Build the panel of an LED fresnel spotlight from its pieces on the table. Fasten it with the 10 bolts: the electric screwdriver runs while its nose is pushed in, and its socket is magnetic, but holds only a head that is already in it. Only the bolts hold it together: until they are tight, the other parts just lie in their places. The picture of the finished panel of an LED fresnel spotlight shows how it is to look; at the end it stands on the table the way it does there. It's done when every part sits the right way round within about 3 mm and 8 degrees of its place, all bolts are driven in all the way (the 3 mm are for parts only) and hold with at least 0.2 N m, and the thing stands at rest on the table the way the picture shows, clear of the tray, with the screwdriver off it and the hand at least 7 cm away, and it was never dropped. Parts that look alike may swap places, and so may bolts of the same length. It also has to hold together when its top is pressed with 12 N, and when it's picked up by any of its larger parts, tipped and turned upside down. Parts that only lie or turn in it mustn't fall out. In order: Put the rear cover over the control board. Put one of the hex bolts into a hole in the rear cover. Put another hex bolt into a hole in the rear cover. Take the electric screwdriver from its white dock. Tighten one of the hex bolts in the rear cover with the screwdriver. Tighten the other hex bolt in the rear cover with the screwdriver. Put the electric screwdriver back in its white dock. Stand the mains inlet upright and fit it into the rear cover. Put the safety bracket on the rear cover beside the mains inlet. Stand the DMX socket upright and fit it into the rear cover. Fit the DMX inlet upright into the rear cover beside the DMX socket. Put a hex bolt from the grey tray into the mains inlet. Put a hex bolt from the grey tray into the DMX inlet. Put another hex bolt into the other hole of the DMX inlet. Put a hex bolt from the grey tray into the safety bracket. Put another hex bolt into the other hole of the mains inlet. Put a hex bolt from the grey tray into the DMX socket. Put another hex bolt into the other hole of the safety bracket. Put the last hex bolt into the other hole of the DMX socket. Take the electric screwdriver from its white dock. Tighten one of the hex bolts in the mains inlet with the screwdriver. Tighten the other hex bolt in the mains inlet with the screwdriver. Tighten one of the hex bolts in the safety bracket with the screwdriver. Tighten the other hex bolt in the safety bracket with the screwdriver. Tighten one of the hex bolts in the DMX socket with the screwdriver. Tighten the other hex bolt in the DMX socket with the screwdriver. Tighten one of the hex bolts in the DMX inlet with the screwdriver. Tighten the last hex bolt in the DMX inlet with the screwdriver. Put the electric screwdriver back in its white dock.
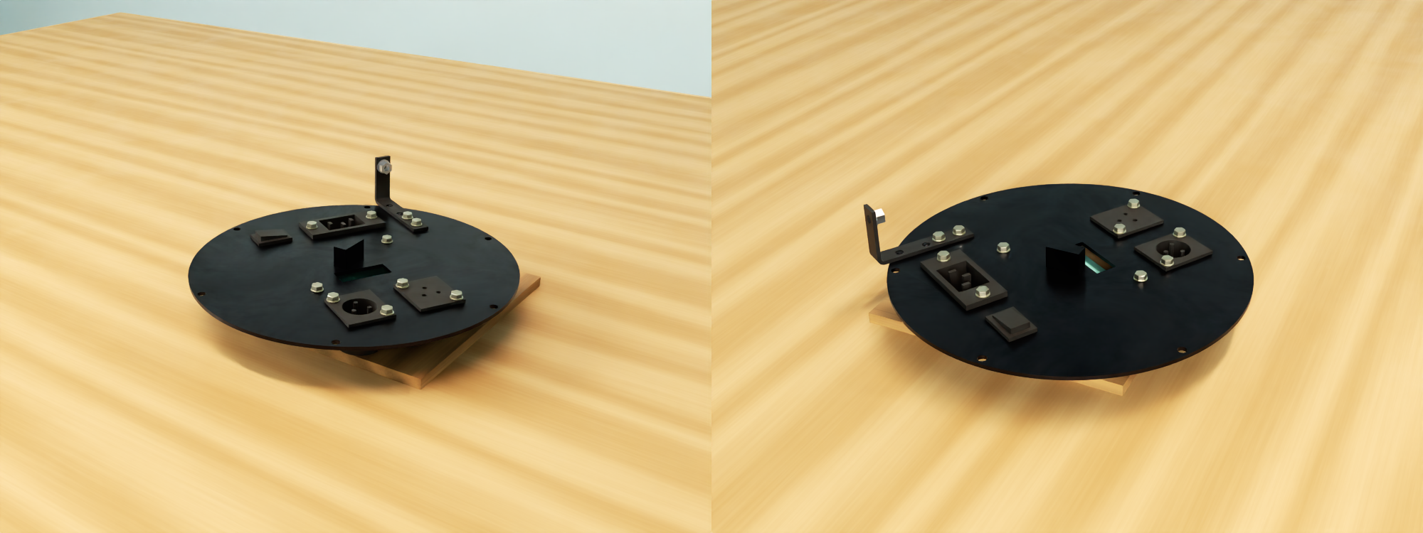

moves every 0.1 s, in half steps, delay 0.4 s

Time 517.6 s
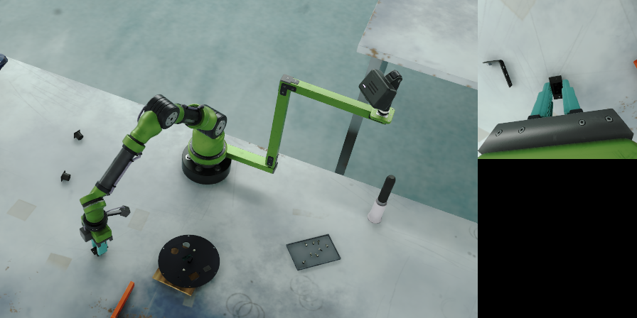C548 R434899505500600500562500422022e477797551

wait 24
R500490500
R500476500
R503464497500496500500
R510460495500488500500
R524460492500472500500
R537462488500454500500
R544462485501444498500
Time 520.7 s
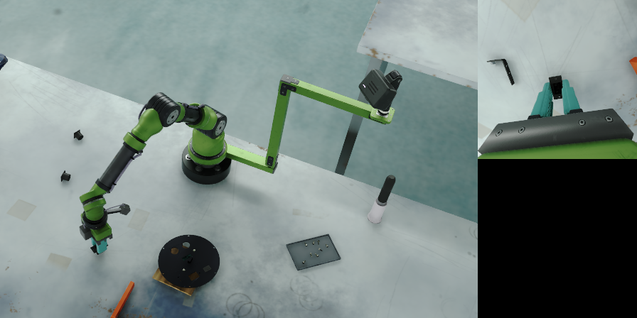C548 R434896504500600500562500422022e478796552

R549462484501440498500
R551464485500438500500
R551468483500438500500
R551476483501438498500
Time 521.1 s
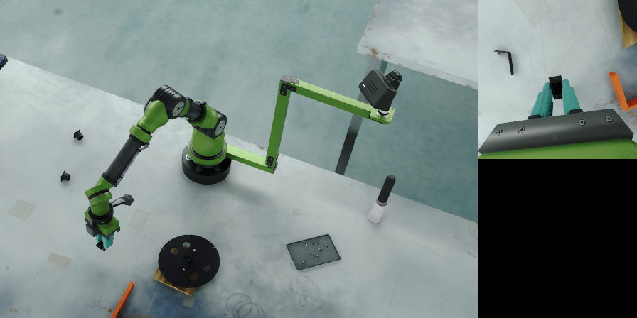C548 R440887502500600500580500440022e481792555

R549484484501438498500
R548488486500438500500
R548494486500440500500
R549498484500440500500
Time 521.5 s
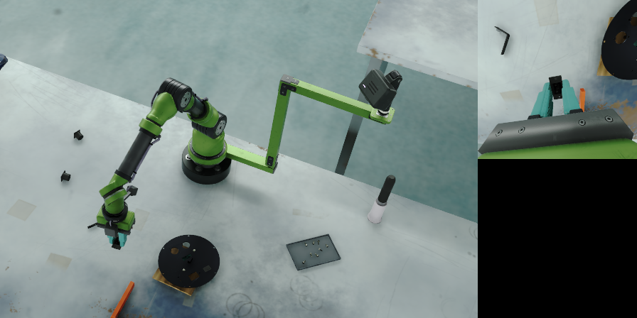C548 R451880499500600500598500482022e485787559

R550498483500438500500
R551498483500438500500
R551500485500438500500
R550502487500438500500
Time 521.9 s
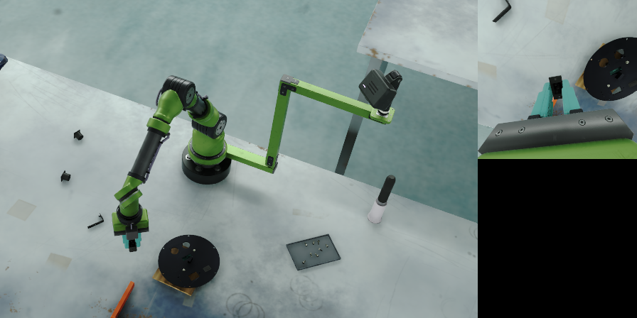C548 R461878496500600500596500528022e487786560

R550502487501438498500
R551500485501440498500
R549502484498440499500
R549504484498438499500
